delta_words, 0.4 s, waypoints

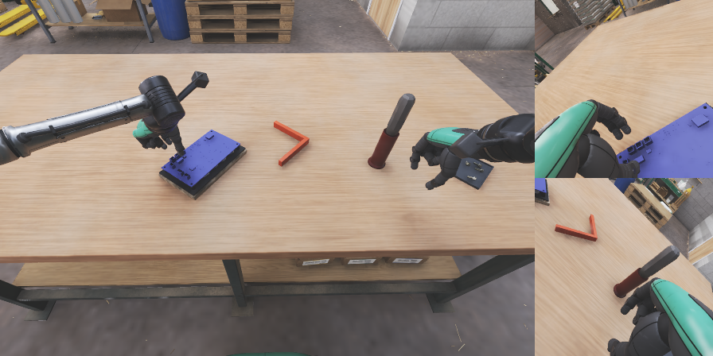R 320 383 334, 0 100 0, -19 0 98, 23, tips 15 20 125, 15 73 125, 6 43 74, -10 41 66, -21 39 59. L -236 429 461, 8 99 11, 81 0 -58, 37, tips 15 -20 124, 23 -73 126, 6 -73 126, -10 -40 66, -21 -39 59. Base. Head -1 42. Camera 517, 0 77 64, 100 0 0

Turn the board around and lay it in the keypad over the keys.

R right 0t500500500i500500500m500500499r500500500l499500499 L up 12 away 1 tipaway 0 close 1t500499500i500500500m500500500r500500500l500500500
